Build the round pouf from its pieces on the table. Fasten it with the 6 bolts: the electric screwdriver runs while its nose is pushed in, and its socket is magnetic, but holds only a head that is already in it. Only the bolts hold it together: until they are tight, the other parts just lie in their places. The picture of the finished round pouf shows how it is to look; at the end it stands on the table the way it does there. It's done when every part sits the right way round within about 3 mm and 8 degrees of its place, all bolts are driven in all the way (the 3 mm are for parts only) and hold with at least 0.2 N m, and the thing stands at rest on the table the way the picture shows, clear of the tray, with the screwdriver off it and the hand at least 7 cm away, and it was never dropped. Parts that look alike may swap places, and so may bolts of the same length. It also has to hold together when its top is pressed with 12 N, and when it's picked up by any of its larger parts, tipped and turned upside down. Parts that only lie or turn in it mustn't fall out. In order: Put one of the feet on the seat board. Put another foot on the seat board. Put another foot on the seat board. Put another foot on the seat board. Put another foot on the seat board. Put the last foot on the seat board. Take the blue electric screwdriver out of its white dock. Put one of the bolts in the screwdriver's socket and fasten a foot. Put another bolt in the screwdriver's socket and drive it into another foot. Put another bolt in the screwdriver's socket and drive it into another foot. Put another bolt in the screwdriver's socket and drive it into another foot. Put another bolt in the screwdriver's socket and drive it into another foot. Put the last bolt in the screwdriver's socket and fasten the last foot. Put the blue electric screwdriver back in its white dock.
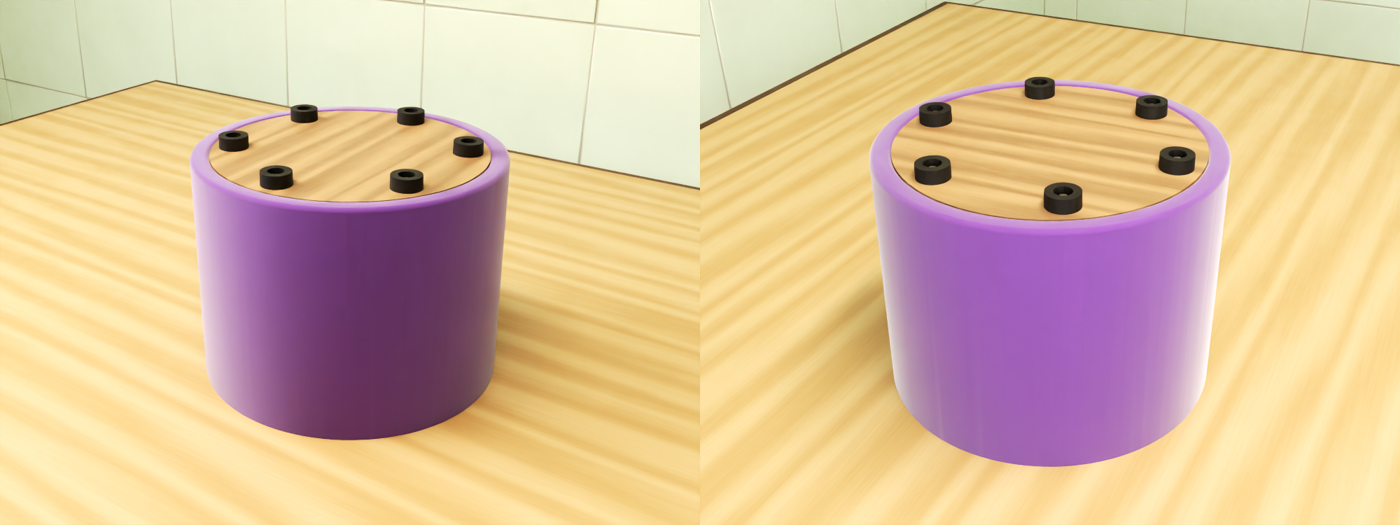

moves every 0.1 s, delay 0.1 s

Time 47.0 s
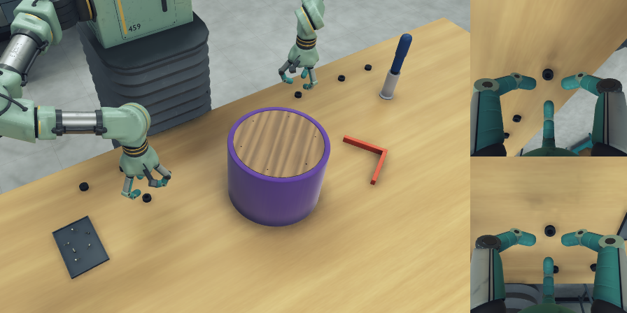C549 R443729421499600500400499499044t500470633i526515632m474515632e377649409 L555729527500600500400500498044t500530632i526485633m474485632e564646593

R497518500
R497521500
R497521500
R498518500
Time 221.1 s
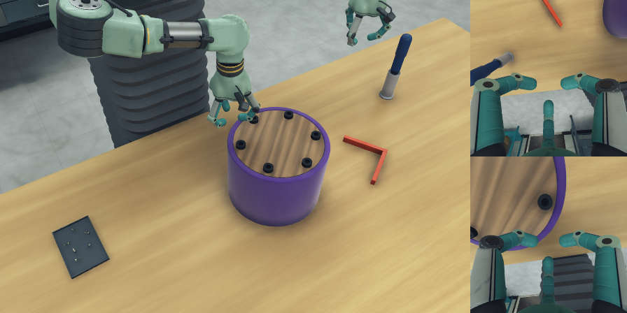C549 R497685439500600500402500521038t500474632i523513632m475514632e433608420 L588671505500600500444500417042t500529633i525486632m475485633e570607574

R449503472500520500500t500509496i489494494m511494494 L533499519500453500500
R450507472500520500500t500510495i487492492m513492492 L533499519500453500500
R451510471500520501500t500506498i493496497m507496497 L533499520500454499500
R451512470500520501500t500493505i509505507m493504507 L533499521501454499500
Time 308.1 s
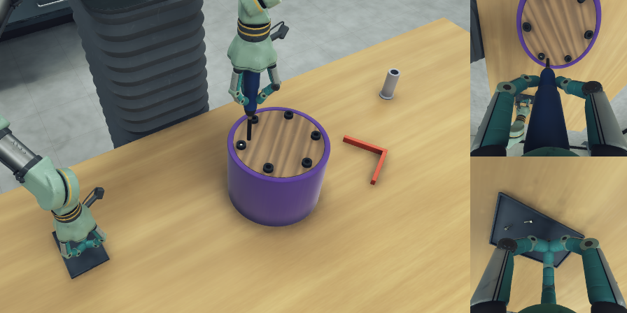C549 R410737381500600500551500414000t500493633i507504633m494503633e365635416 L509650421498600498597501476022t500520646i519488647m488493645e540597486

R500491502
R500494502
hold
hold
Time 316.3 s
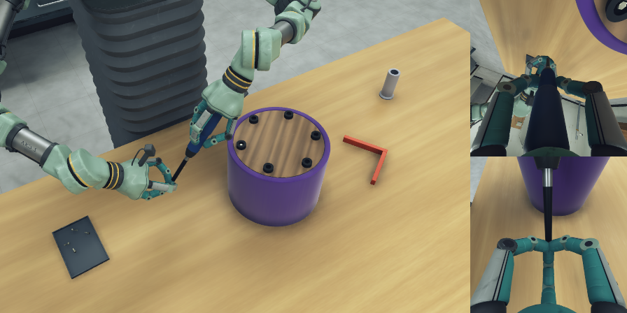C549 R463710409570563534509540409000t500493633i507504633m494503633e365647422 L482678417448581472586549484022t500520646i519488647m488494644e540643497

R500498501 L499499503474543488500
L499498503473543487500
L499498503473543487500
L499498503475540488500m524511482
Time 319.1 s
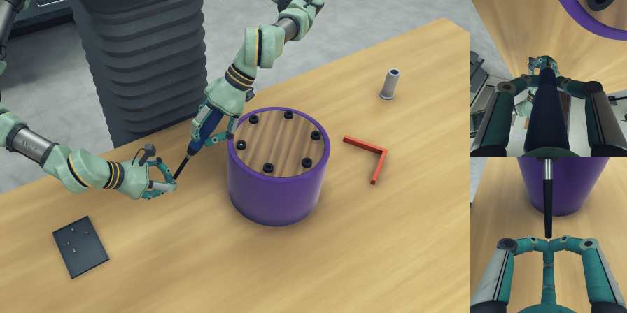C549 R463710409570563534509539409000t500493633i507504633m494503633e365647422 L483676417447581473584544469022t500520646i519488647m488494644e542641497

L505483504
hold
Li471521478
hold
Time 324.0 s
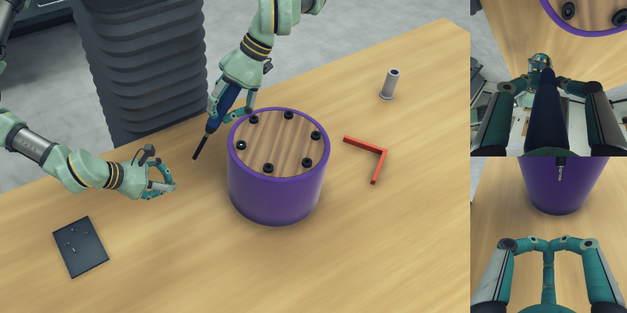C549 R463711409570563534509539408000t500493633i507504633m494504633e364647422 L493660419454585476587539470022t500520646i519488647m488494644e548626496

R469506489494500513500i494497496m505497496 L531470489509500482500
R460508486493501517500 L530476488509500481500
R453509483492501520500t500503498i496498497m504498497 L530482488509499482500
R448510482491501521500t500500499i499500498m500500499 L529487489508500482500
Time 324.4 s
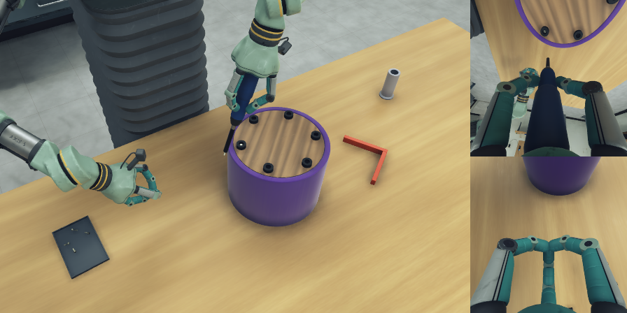C549 R451714404558576528502534406000t500493633i507504633m494504633e361642420 L506650415475596487594521474022t500520646i519488647m488494644e544607490

R447510482490501521500t500497499i502501499m497502499 L527493490507500484500
R448510484490501521500 L523499492506500486500
R450510485490501522500t500496500i503502500m497502500 L517505495504499490500
R451511486490501522500m497501500 L511509498502500493500
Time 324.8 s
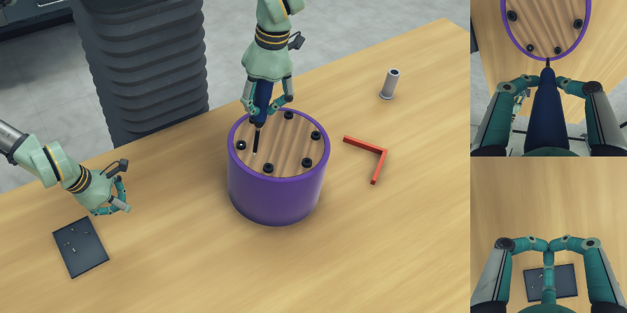C549 R432719397537591518494522403004t500490632i509505632m492505632e355634419 L515649411494600496597505475022t500520646i519488647m488494644e536597483

R451511485490501522500 L505510500t501478487
R450512485490501522500t500498500i502501500m498501500 L501509501t501478487i471521477
R450512484490501521500 L499505502
R452514484490501521500 Lt501478488
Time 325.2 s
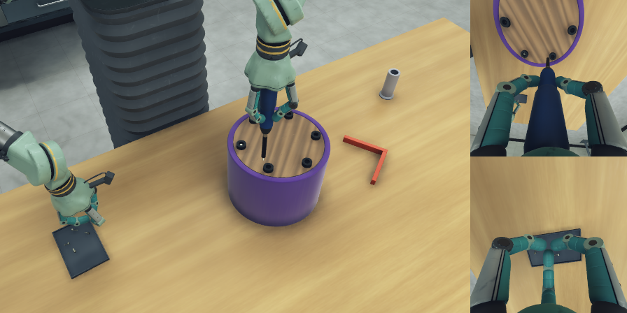C549 R413724391512599507489508401010t500487633i511506632m489506632e353630418 L517653410498600497597501475022t500520646i519488647m488493644e534597481

R457515485491501519500i501501500 L500499503500499500500t501478488
R465518488493501516500 Lt501478488
R476519492495500511500 Lt501478488
R486519495496500507500 Lt501478488
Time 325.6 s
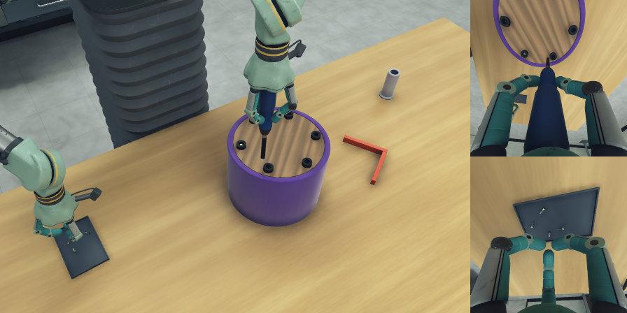C549 R398730385491600497487496401011t500486633i512507633m488507632e354629418 L517653410498600497597501476022t500520646i519488647m488493644e534598481

R494515498 Lt501478488
R499510500 Lt501478488
R500505501 Lt501478488m522510484
R500501502 Lt501478488
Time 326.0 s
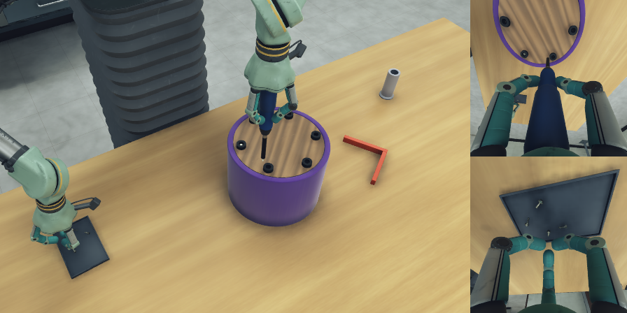C549 R395735384486599494487493401011t500486633i512507633m488507632e357633418 L517653410498600497597501476022t500520646i519488647m488493644e534598481

hold
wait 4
Lt501478488
Lt501478488
Lt501478488i471522477
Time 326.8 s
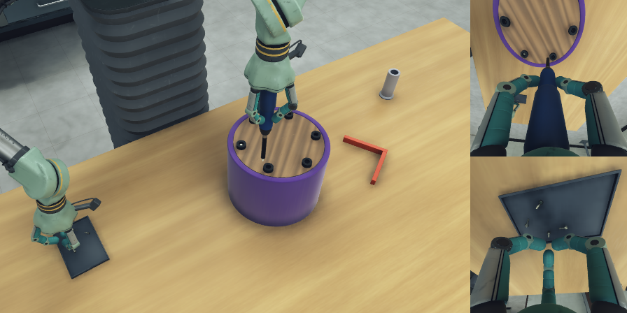C549 R395736384486599494487493401011t500486633i512507633m488507632e357633418 L517653410498600497597501476022t500520646i519488647m488493644e534598481

Lt501478488
Lt501478488
Lt501478488
Lt501478488
Lt501478488
Lt501478488
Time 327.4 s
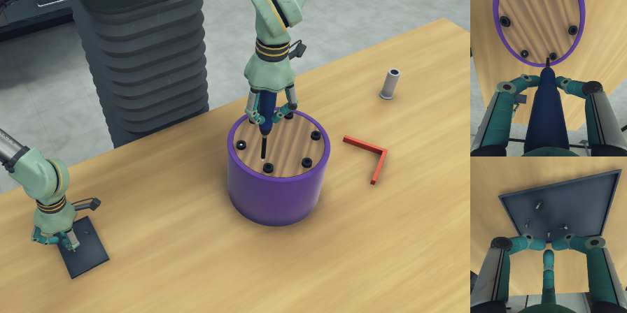C549 R395736384486599494487493401011t500486633i512507633m488507632e357633418 L517653410498600497597501476022t500520646i519488647m488493644e534598481

Lt501478488m522510485
Lt501478488
Lt501478488
Lt501478488
L500498501t501478488
L503499499t501478488
L506500497t501478488
L508501496t501478488
L508502495t501478488
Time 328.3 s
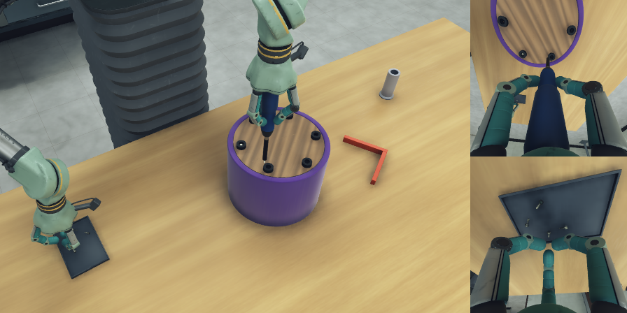C549 R395736384486599494487493401011t500486633i512507633m488507632e357633418 L519654409498600497597501476022t500520646i519488647m488494644e534598481

L506503497500500499500t501478488
L503503499t501478488
Lt501478488
Lt501478488
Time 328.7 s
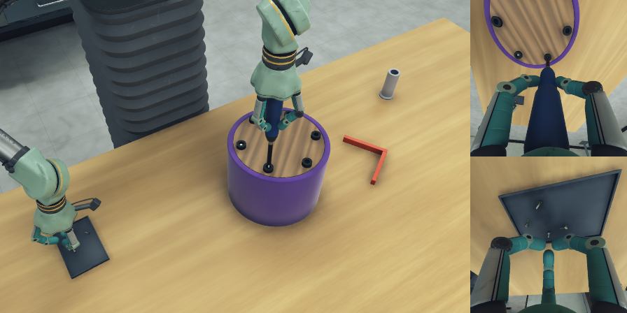C549 R395736384486599494487493401011t500486633i512507633m488507632e357633418 L520656407499600497597501476022t500520646i519488647m488494644e532599479

Lt501478488
L500498503t501478488
Lt501478487i470522476
Lt501478487
hold
Lt501478488
Lt501478488
Lt501478488
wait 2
L500500503
L499504505t501478487
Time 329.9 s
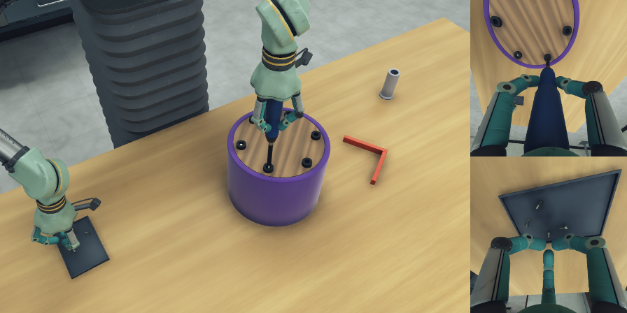C549 R395736384486599494487493401011t500486633i512507633m488507632e357633418 L520656407499600497597500476022t500520646i519488647m488494644e532599479

L499504505t501478487
Lt501478488
Lt501478488m521509485
Lt501478488
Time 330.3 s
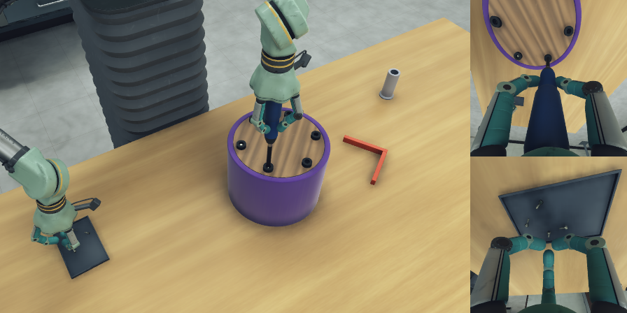C549 R395736384486599494487493401011t500486633i512507633m488507632e357633418 L520658407499600497597500476022t500520645i519488647m488494644e532600480

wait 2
Lt501478488
Lt501478488
Lt501478488
Lt501478488
Lt501478488
Lt501478488
Lt501478488
L500498502t501478488
L500498501500500501500t501478488
L500499501t501478488m521509486
L499500502t501478488
L499500502t501478488
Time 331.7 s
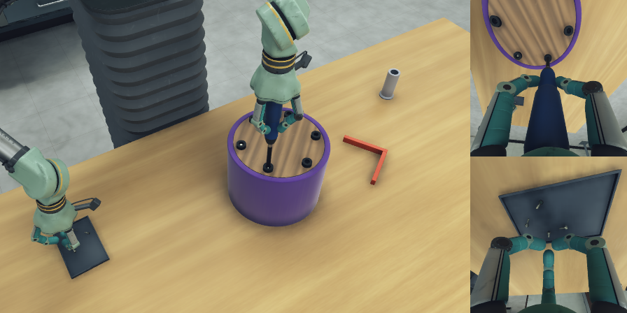C549 R395736384486599494487493401011t500486633i512507633m488507632e357633418 L520658407498600497597501476022t500520646i519488647m488494644e532600480

Lt501478488
L500499502t501478488
Lt501478488
Lt501478488
L500498503t501478488
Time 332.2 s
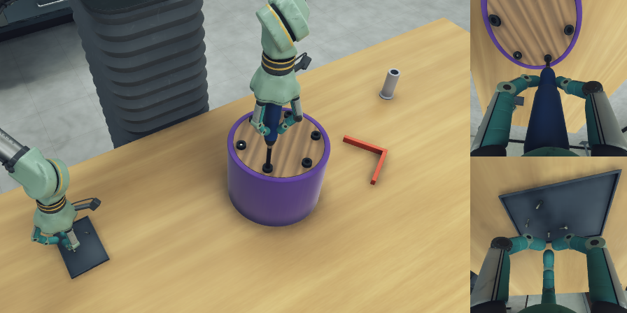C549 R395736384486599494487493401011t500486633i512507633m488507632e357633418 L520658407498600497597501476022t500520646i519488647m488494644e532601479

Lt501478488
Lt501478488
Lt501478488
Lt501478488
Lt501478488
Lt501478488
Lt501478488
Lt501478488
Lt501478488
L499499503t501478488
L498499502t501478488
L498499501t501478487i470522475
L499499500t501478487
L502499500t501478488i470522476
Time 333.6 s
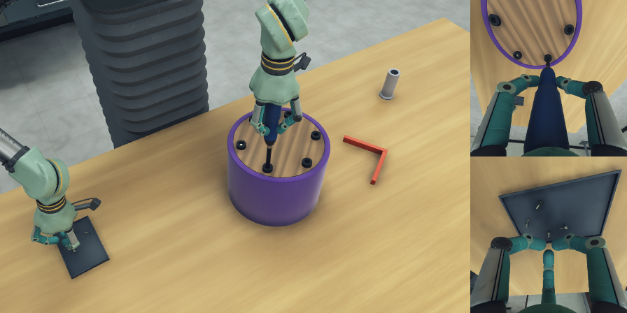C549 R395736384486599494487493401011t500486633i512507633m488507632e357633418 L520658407498600497597501476022t500520646i519488647m488494644e531601479

L503499502t501478488i471521477
L503499504500500500500t501478488
L502499505t501478488
L500499505t501478488i470522476
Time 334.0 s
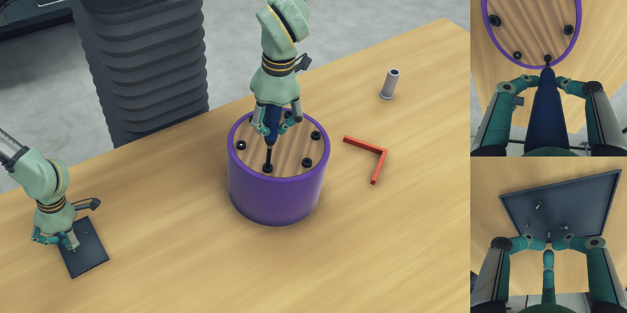C549 R395736384486599494487493401011t500486633i512507633m488507632e357633418 L520658407498600498597501476022t500520645i519488647m488493644e531601479

L499499505t501478488i470523475
L498499504t501478487
L498499501t501478487
L499499499t501478488
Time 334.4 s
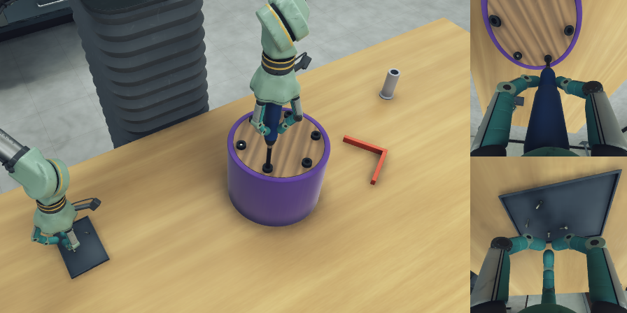C549 R395736384486599494487493401011t500486633i512507633m488507632e357633418 L520658407498600497597501476022t500520645i519488646m488494644e532601480

L500499500t501478488i471522476
L502500501t501478488i471522477
L502499503t501478488
L503499504t501478488
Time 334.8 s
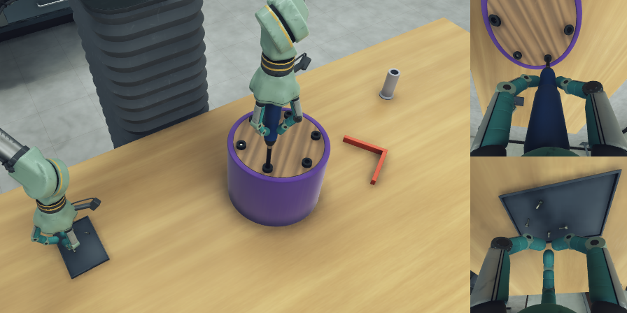C549 R395736384486599494487492401011t500486633i512507633m488507632e357633418 L520658407498600498597501476022t500520645i519488646m488494644e531601479

L501499505t501478488
L500499505t501478488i471522476
L498500504t501478488i470523476
L497500502t501478488
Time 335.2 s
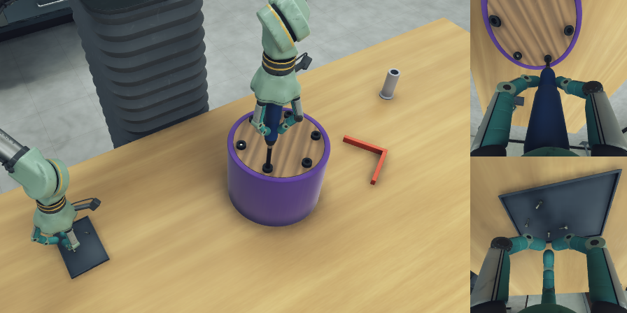C549 R395736384486599494487493401011t500486633i512507633m488507632e357633418 L520658407498600497597501476022t500520645i519488646m488494644e532601479

L498500501t501478488
L499500500t501478488
L501500501t501478488i471522476
L502500502t501478488i471522477
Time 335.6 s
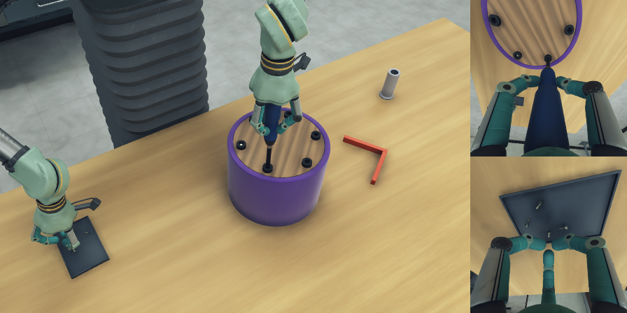C549 R395736384486599494487492401011t500486633i512507633m488507632e357633418 L520658407498600497597501476022t500520645i519488646m488494644e531601479

L502499504t501478488
L501499505t501478488
L500499504t501478488i471523476
L499499503t501478488
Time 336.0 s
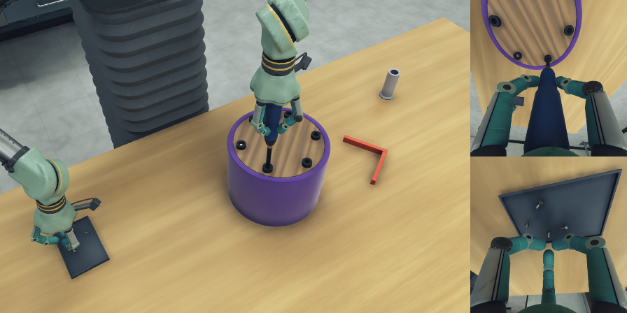C549 R395736384486599494487493401011t500486633i512507633m488507632e357633418 L520658407498600497597501476022t500520645i519488646m488494644e532601479

L499499502t501478488
Lt501478488
Lt501478488m521508487
Lt501478488
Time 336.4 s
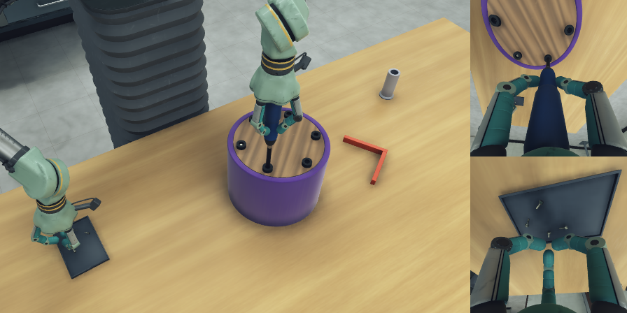C549 R395736384486599494487493401011t500486633i512507633m488507632e357633418 L520658407498600497597501476022t500520645i519488646m488494644e532601479

Lt501478488
Lt501478488
Lt501478488
Lt501478488
Lt501478488
Lt501478488
Lt501478488
Lt501478488
L500500503t501478488
L500503503t501478488
L500506503t501478488
L501509503t501478488
L501510502t501478488m520508487
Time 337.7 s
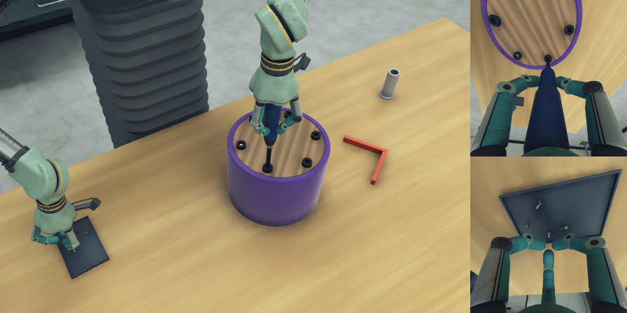C549 R395736384486599494487493401011t500486633i512507633m488507632e357633418 L520659407498600497597501476022t500520645i519488646m488494644e532601479

L501511502t501478488
L500514502t501478488i472523477
L501516502t501478488
L501518502i471518480m523512483
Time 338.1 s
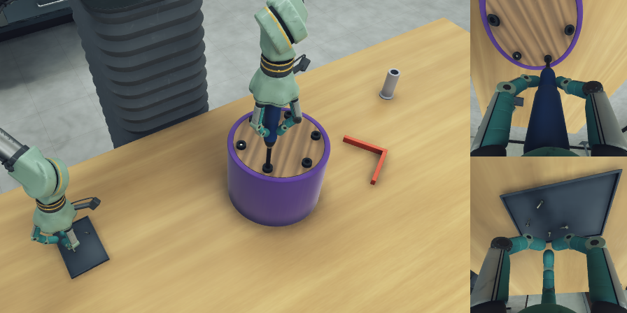C549 R395736384487599494487492401011t500486633i512507633m488507632e357633418 L520660407499600497597501476022t500520645i519488646m488494644e531602479

L501519502
L501520502
L501521502m523512483
hold
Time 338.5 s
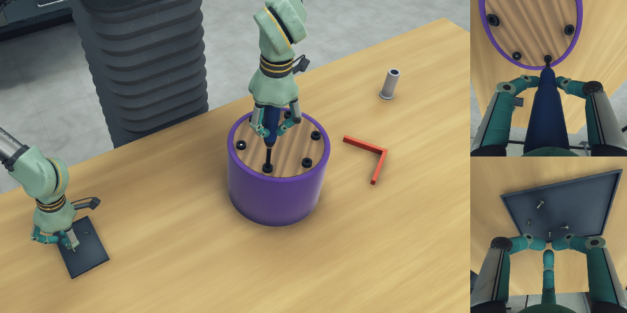C549 R395736384487599494487492401011t500486633i512507633m488507632e358633418 L520660407499600497597500476021t500520645i519487646m488494644e530602479

hold
hold
hold
L501521503
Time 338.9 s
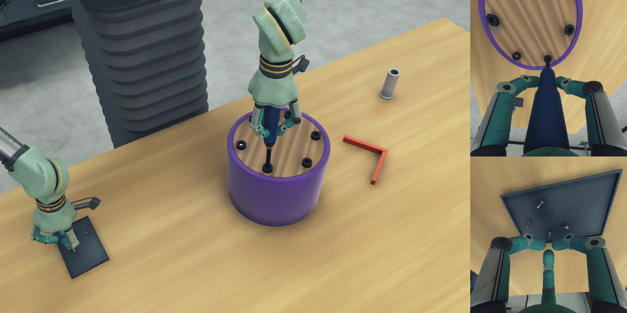C549 R395736384487599494487492401011t500486633i512507633m488507632e358633418 L520660407499600497597500476021t500520645i519487646m488494644e530602478

hold
hold
hold
hold
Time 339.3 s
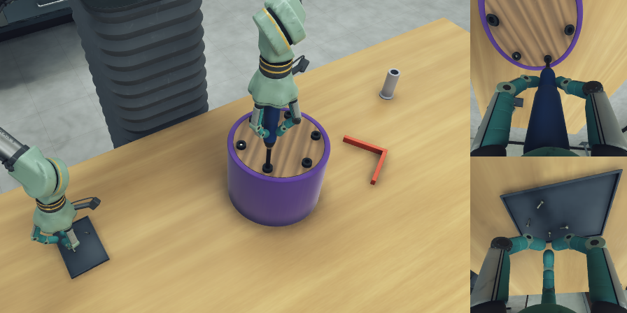C549 R395736384486599494487492401011t500486633i512507633m488507632e358633418 L520660407499600497597500476021t500520645i519487646m488494644e530602478

hold
L502521503
hold
hold
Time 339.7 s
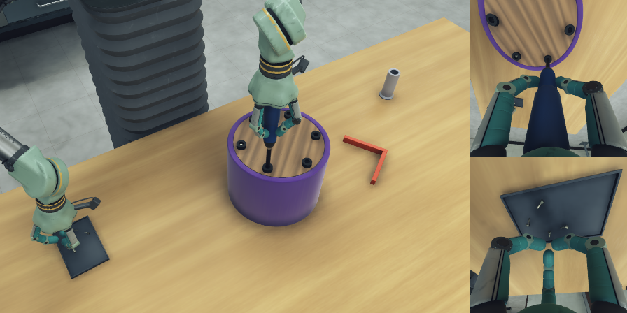C549 R395736384487599494487492401011t500486633i512507633m488507632e358633418 L520660407499600497597500476021t500520645i519487646m488494644e530602478

hold
hold
hold
L501521502
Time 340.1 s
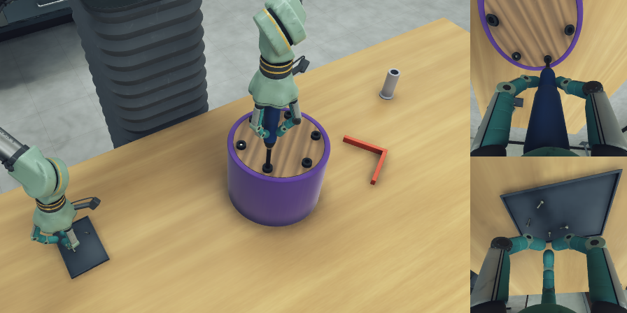C549 R395736384487599494487492401011t500486633i512507633m488507632e358633418 L520660407499600497597500476021t500520645i519487646m488494644e530602478

hold
hold
hold
hold
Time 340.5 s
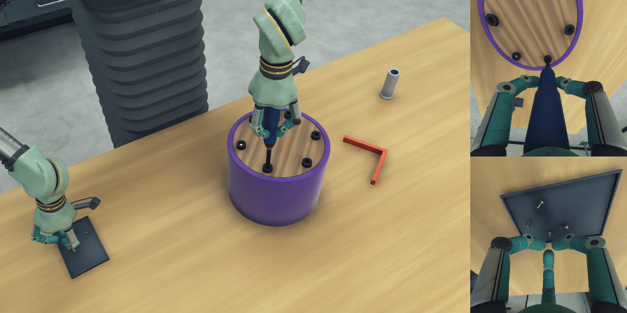C549 R395736384487599494487492401011t500486633i512507633m488507632e358633418 L520661407499600497597500476021t500520645i519487646m488494644e530603478

hold
L501521503
hold
hold
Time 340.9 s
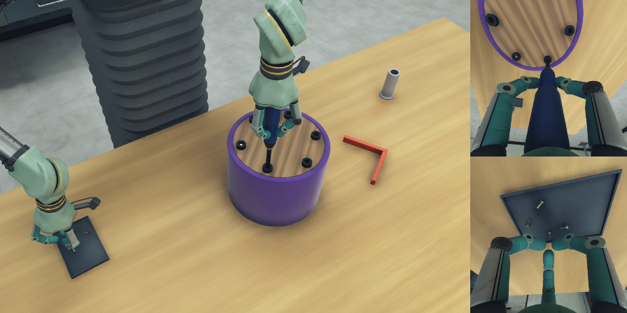C549 R395736384486599494487492401011t500486633i512507633m488507632e358633418 L520661407499600497597500477021t500520645i517486646m487496644e530603478

hold
hold
hold
hold
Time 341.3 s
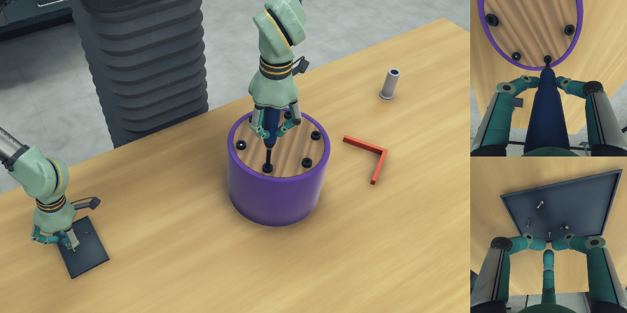C549 R395736384487599494487492401011t500486633i512507633m488507632e358633418 L520661407499600497597500476021t500520645i518487646m488495644e530603478

hold
hold
hold
hold
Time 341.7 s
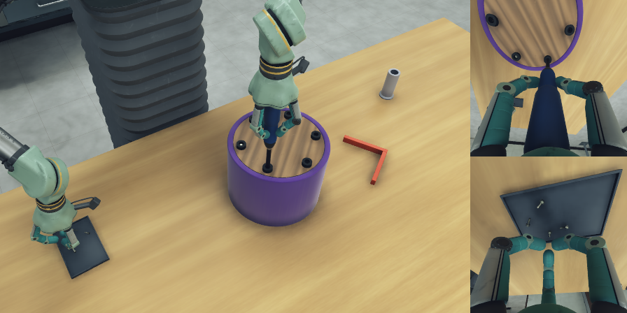C549 R395736384487599494487492401011t500486633i512507633m488507632e358633418 L520661407499600497597500476021t500520645i518487646m488495644e530603478

hold
Le499495500
Lt500489495i485510492m513506493
L501520503t500499500i499500500m501500500
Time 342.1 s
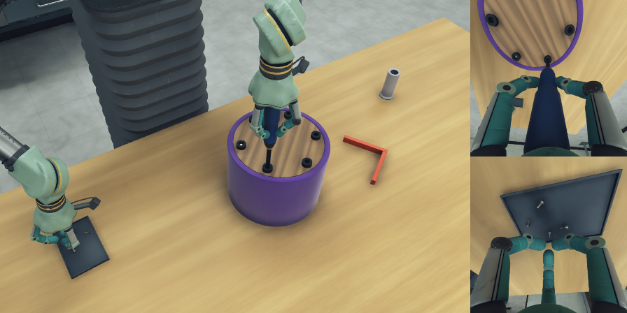C549 R395736384487599494487492401011t500486633i512507633m488507632e358633418 L520661407499600497597500476021t500520645i518487646m488495644e530601478

L501519503t500501500i501499500m499499500
L502518503t500502500i502499500m498499500
L502516503501501500500t500503500i502499500m497498500
L502514503t500506500i505498500m492495501
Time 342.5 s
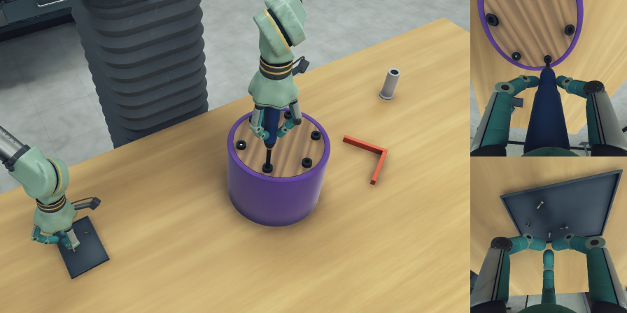C549 R395736384486599494487492401011t500486633i512507633m488507632e359633418 L520661407499600497597500476026t500522646i520485646m486494644e530598478

L501513503502500499500t500506501i505499500m491493502
L501513503i503501500
Lt500492500i493507500m507503501
Lt500488500i491507500
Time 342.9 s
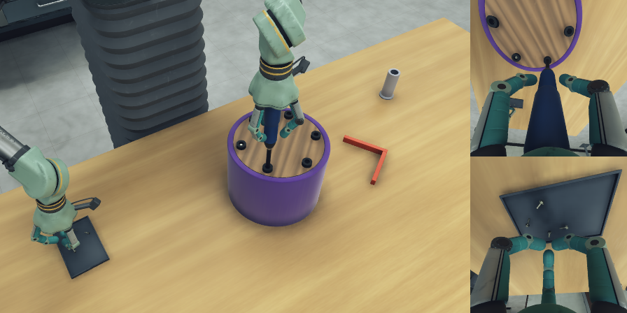C549 R395736384486599494487492401011t500486633i512507633m488507632e359632418 L520661407500600498597499476040t500528646i525484646m478488646e529597478

Lt500488500i490506500m510505500
Lt500498500i501500499m504502500
L501511503t500495498i492505497m505502498
L501509503t500485493i480512490m517509490
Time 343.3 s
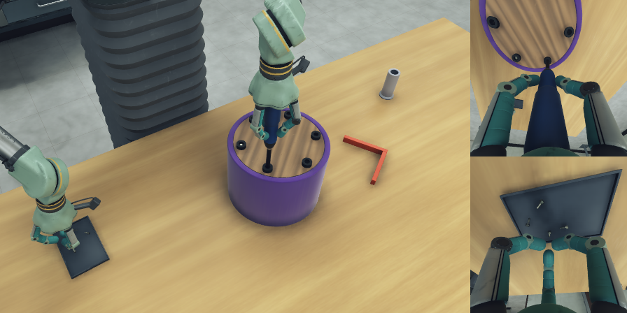C549 R395736384486599494487492401011t500486633i512507633m488507632e358632418 L520661407501600498597499476025t500520648i521487648m485492647e529597478

L500506504t500476487i469518481m527515481
L500504504t500473485i467520477m529517477
L500501504t500474485
L500499504
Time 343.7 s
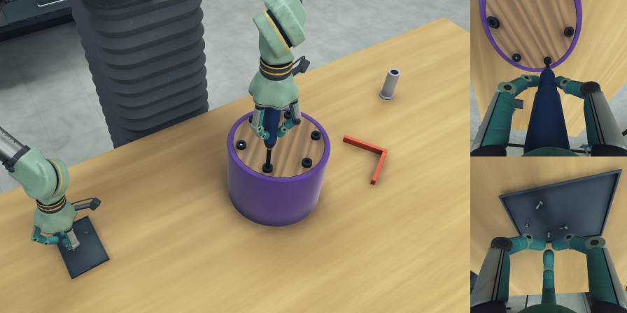C549 R395736384486599494487493401011t500486633i512507633m488507632e358632418 L520661407500600499597499476022t500519647i519488647m487493646e530597478

L500496504m529515478
L500495504
L500491505
L498487506
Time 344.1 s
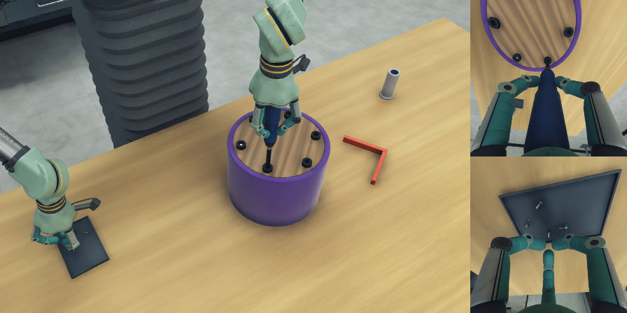C549 R395736384486599494487493401011t500486633i512507633m488507632e358632418 L520660407500600498597499476022t500519647i519487647m486493646e530596479

L495481508i469521477
L492477510
L491479511
L491482511
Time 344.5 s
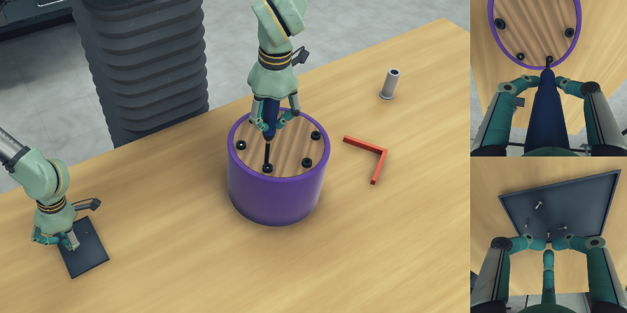C549 R395736384486599494487493401011t500486633i512507633m488507632e358632418 L519655409500600499597499476022t500519647i519487647m487493646e532593480

L493488509
L496493506
hold
hold
